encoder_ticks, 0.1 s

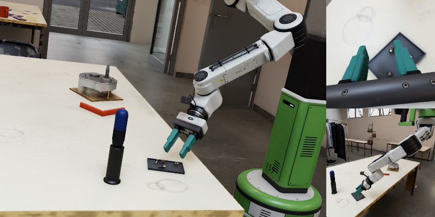R joints -97 80 128 97 -8 -38 83, 664 439 66, 57 47 -67, 64 -77 0, 46. Torso joints 512. Base. Camera 1166 1637 553, -33 -90 -27, -94 30 17
941,2960,3506,3155,1958,1611,2995,46,512,0,0,2048

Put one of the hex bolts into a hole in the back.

911,2947,3511,3144,2059,1709,3003,46,512,0,0,2048
